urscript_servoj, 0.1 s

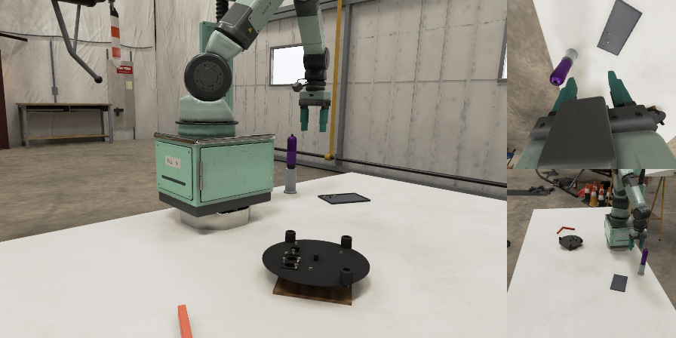R joints -60 31 38 115 -28 43 15, 2 399 998, 1 0 -100, 99 17 0, 60. Camera 806 -572 1091, -74 65 -19, 66 75 2
servoj([-1.0523, 0.5439, 0.6550, 2.0101, -0.4841, 0.7476, 0.2629])
rq_move(92)

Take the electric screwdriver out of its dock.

servoj([-1.1451, 0.5233, 0.6673, 2.0335, -0.4757, 0.7398, 0.3508])
